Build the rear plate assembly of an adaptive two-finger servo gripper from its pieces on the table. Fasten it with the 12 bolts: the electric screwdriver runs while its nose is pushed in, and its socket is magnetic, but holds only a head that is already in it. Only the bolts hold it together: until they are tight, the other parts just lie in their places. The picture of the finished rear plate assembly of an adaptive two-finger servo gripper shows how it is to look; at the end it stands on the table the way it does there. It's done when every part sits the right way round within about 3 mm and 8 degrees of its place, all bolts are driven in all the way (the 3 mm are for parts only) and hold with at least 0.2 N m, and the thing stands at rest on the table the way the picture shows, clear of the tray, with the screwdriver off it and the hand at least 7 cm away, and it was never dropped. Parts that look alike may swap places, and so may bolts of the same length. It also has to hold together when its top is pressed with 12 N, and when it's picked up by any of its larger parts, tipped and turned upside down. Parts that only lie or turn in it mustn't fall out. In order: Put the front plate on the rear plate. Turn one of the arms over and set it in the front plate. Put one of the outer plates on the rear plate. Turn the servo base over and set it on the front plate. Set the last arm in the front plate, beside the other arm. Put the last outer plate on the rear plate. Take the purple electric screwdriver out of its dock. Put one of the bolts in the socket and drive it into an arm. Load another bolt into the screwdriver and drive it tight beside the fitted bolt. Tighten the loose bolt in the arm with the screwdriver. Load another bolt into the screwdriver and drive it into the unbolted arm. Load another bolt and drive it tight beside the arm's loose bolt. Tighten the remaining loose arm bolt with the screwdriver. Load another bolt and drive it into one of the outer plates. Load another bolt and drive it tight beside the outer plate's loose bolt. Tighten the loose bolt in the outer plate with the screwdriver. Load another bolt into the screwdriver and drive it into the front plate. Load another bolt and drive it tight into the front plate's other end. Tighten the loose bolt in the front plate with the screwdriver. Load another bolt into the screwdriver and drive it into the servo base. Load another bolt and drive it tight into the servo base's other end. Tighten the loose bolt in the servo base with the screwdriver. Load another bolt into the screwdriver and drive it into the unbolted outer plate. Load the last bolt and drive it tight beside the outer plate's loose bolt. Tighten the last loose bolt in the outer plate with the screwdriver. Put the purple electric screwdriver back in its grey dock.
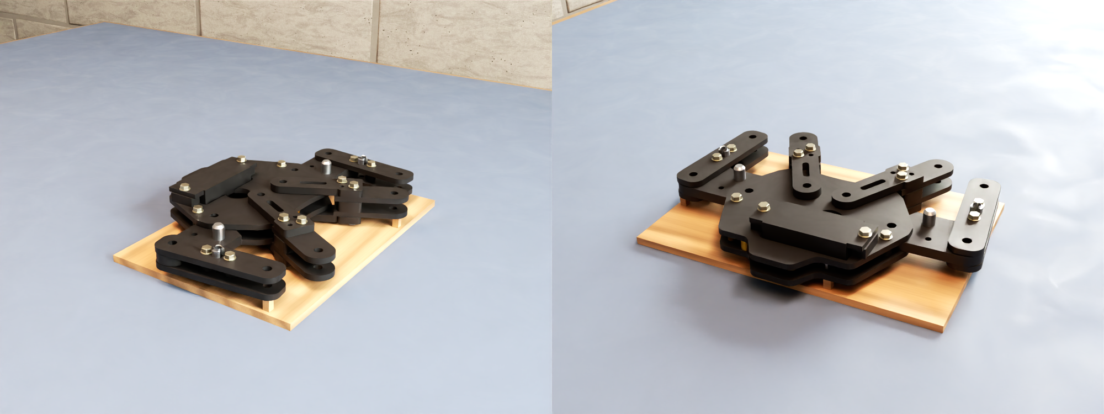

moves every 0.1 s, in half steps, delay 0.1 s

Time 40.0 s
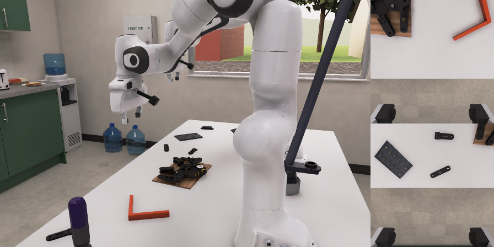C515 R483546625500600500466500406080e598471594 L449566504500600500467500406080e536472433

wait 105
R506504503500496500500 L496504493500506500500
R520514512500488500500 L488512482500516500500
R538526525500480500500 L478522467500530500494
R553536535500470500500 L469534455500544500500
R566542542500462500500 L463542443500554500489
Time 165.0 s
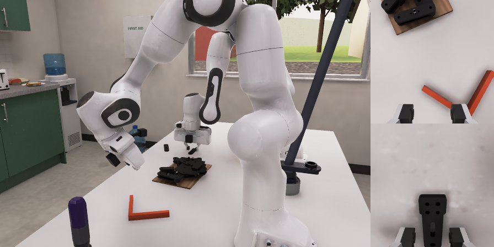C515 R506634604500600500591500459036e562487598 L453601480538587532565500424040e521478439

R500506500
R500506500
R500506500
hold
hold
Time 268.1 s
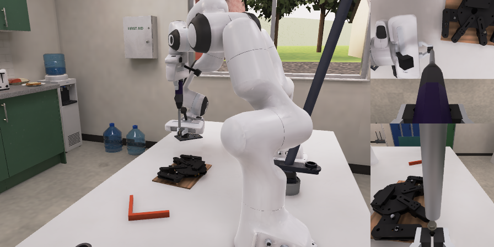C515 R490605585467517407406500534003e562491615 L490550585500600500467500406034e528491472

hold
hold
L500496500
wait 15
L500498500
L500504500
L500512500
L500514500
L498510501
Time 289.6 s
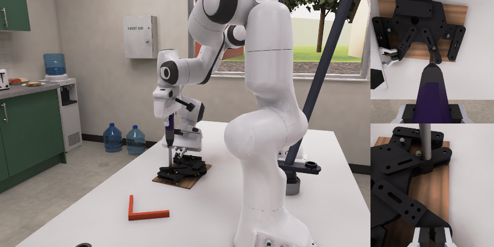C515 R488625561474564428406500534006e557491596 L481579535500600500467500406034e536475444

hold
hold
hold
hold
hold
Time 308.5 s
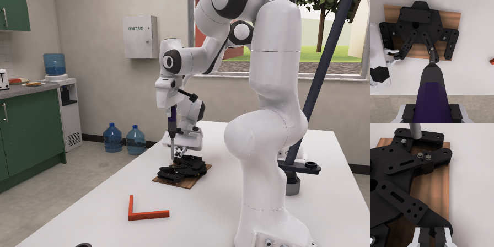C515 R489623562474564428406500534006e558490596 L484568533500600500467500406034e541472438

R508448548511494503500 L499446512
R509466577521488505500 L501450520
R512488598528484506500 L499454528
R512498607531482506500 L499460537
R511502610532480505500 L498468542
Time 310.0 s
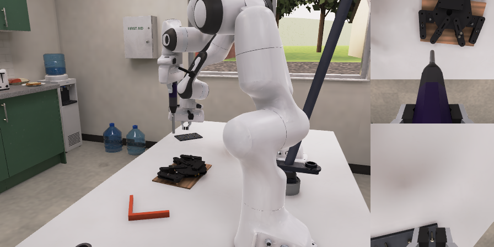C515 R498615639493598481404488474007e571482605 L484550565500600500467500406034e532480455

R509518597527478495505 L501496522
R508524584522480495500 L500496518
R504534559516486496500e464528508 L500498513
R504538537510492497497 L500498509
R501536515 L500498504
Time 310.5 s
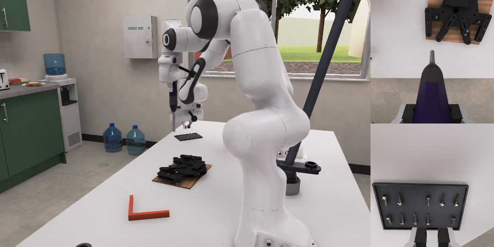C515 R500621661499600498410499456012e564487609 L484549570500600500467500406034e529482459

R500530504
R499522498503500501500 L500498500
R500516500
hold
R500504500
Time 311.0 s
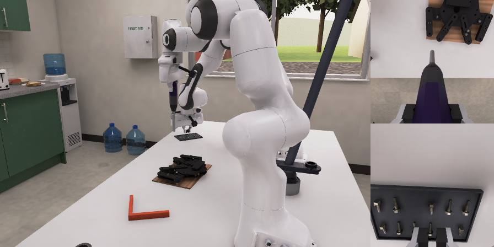C515 R500627662500600500410500456008e559491611 L484550570500600500467500406034e529483460

hold
hold
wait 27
R500504500
R502514499500498500500
R502522499
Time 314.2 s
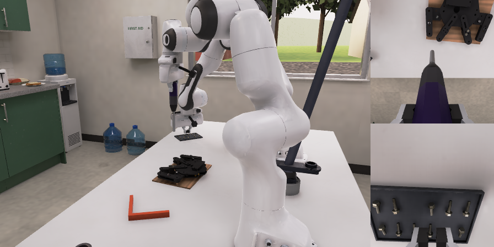C515 R500628662500600500410500456008e559492611 L484550570500600500467500406034e529483460

R500522500500498500500
R500518500
R500514500
R500510500
R500508500
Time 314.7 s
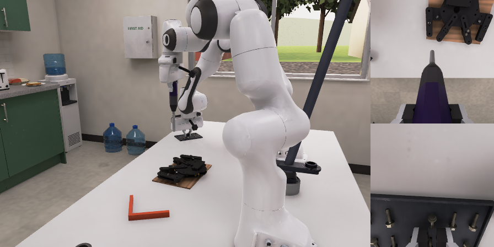C515 R500633662500600500411500454008e556495613 L484550570500600500467500406034e529483460

R500506500
R500504500
R500504500
R503504501
hold
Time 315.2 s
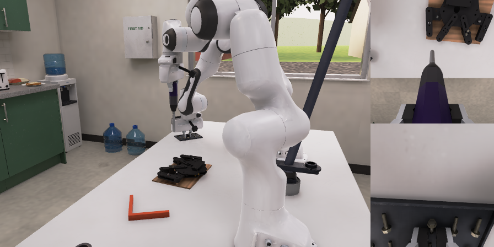C515 R500634662500600500411500454008e555496613 L484550570500600500467500406034e529483460

R500502500
R499500498500500500497
R500500500
hold
R500500500500500500497
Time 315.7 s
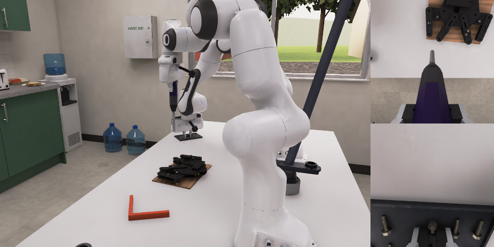C515 R500635662500600500411500454003e555496613 L484550570500600500467500406034e529483460

hold
hold
R500500500500500500504
hold
hold
hold
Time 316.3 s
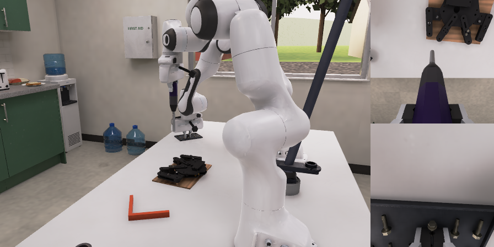C515 R500635662500600500411500454003e555496613 L484550570500600500467500406034e529483460

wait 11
R500500500500500500490
R500488500
R500470500
R499446503
R501432502
R498424488492504502500
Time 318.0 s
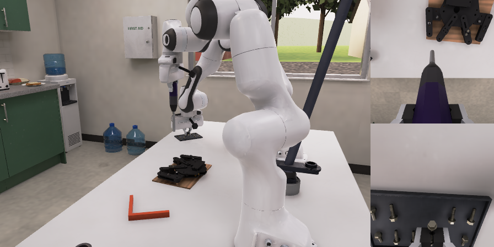C515 R500629662500600500411500454003e559492612 L484550570500600500467500406034e529483460

R498424471482510505500
R495442457474514507500
R495464448470518507500
R497482443467518506500
R493486445465518507500
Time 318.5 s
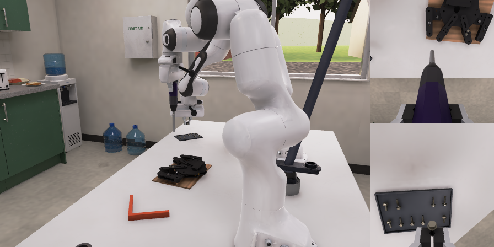C515 R500613655495599487408490462003e571483609 L484550570500600500467500406034e529483460

R493490445464518505500
R494490446463518504500
R494490446463516504500
R494492446465516503500
R495492444464516501500
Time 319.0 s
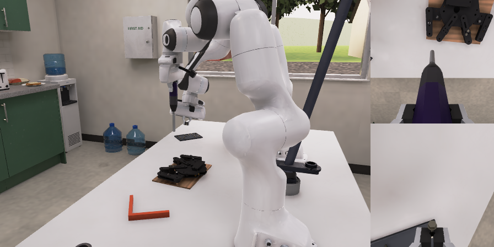C515 R498609639484589457404476486003e574481609 L484550570500600500467500406034e529483460

R495492444463516499500
R496494446463516499500
R496498446462514500500
R496498446462512500500
R494496446462512497500
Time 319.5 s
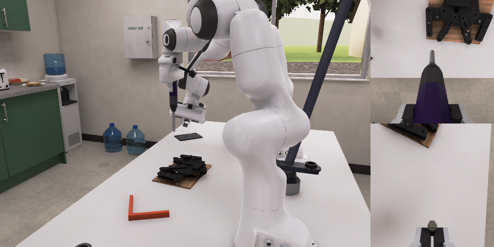C515 R497607624476571434403475509003e573482611 L484550570500600500467500406034e529483460

R495496448461512496500
R497498447461510496500
R497498447461510496500
R496500446461510496500
R492500443461508496500 L505498513
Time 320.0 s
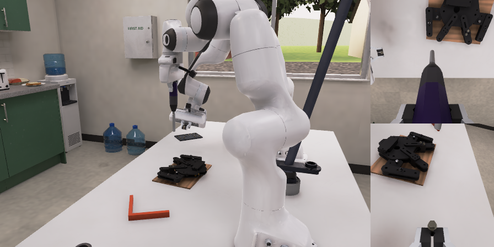C515 R496606610470546416405485526003e570485614 L484550570500600500467500406034e529483460

R489498438463506495500 L512498530
R489498438468504495500 L516498543
R489498440475502495500 L516496548
R487498450483502498500 L516496543
R488498461491502500500 L513498534
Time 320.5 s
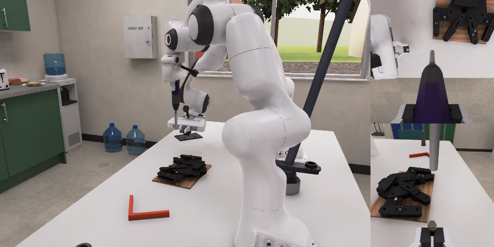C515 R493605594467521408406498533003e564490617 L487549578500600500467500406034e528487466

R492498472 L510498524
R495498478 L509498518
R494498485 L505496513
R496500488 L503498510
R497500495 L503498505
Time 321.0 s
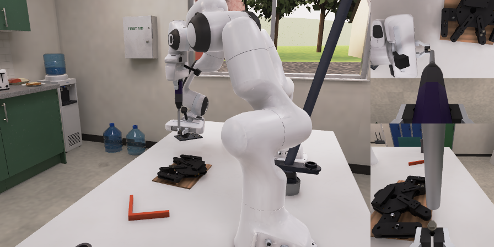C515 R491605586466517407406500534003e562491615 L490549585500600500467500406034e527491471

hold
R500500500
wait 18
L500500500
L500506500
L500512500
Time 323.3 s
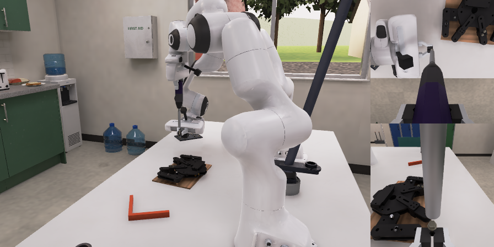C515 R490605586466517407406500534003e562491615 L490550586500600500467500406034e527491471

L500512500
R500498500 L501510502
L501508502
L500506500
L500504500
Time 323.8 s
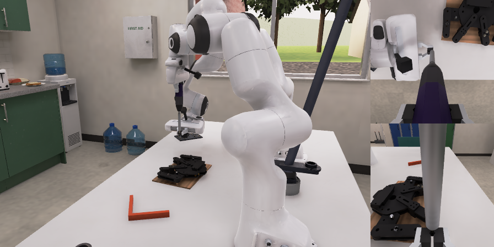C515 R490605586466517407406500534003e562490615 L490553586500600500467500406034e527492472

L500508500
L500510500
L499510498
L499512498
L500512500
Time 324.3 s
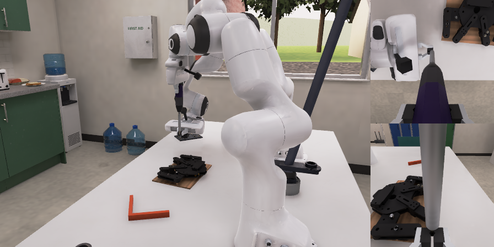C515 R490605586466517407406500534003e562491615 L490554586500600500467500406034e527492472

L500512500
hold
hold
hold
hold
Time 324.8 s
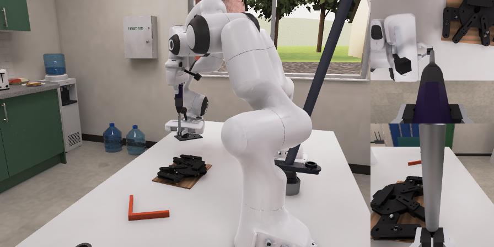C515 R490605586466517407406500534002e562491615 L490555586500600500467500406034e527492472

hold
hold
hold
hold
hold
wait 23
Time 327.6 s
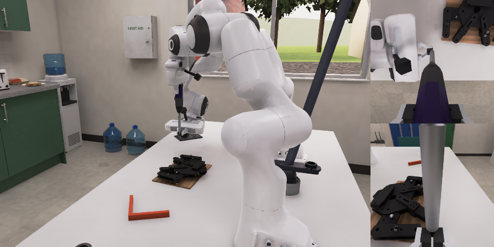C515 R490605586466517407406500534002e562491615 L490555586500600500467500406034e527492472

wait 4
R500498500500500500515 L500504500
R500498500500500500509 L500500500
L500498500
L502496499
R503502501 L500484500
R503504505502498499500 L501472497
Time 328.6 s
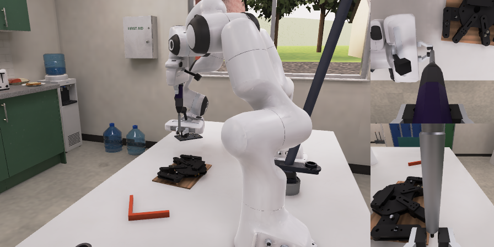C515 R490604586467517407406499534012e562490615 L490554586500600500467500406034e527492472

R504508507504496498500 L501464488
R501508497506492499500 L504464464
R497510481511488499500 L506474438
R493512470512484498500 L509490416
R492516464514480497500 L512512403
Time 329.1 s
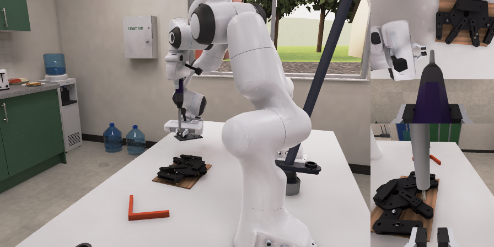C515 R490606585472522407404499529011e561491614 L491548578500600501467500406034e529486464

R488518461514480497500 L511532406
R486518457512480498503 L509548418
R490524456512480498500 L506562440
R492528455511480499500 L503564462
R494534458508484498495 L502556483
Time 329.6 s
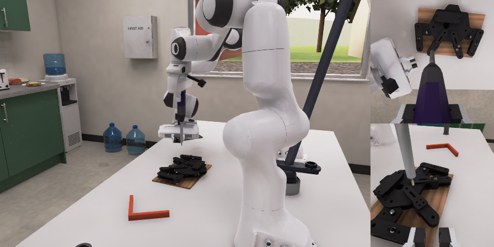C515 R487612573492534406400499508014e556493609 L494560555500600501467501406034e537476448

R496538463505488497494 L501542493
R497534472504494498500 L501532497
R499528480 L499524498
R499520489501500502500 L500516500
R502516490 L500512500
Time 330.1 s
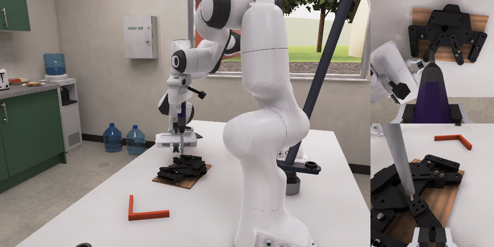C515 R487621565500537407400500500006e550499607 L494570554500600500467500406034e536477449

R501510493 L500508500
R502508495 L500506500
R499504498500500500504
R499502498500500500504
R500500500500500500504 L500496500
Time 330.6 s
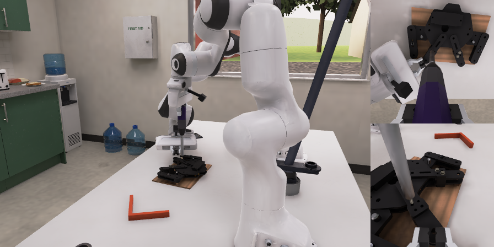C515 R486623564500537407400500500007e548501606 L494573553500600500467500406034e535477450

R502500499500500500497
hold
hold
hold
hold
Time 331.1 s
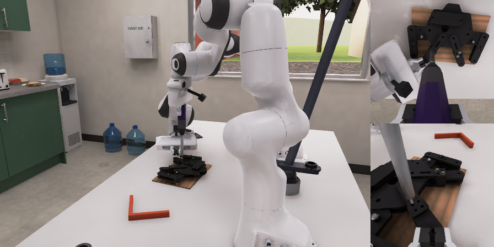C515 R487623563500537407400500500005e548501606 L494572553500600500467500406034e535477450

hold
hold
hold
hold
hold
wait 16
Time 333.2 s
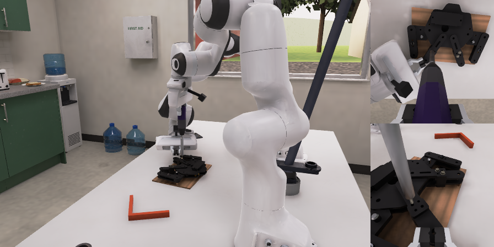C515 R487623563500537407400500500005e548501606 L494572553500600500467500406034e535477450

R500502500 L500500500
R500504500 L500504500
R500504500
R500504500 L500502500
L500504500
L502508499
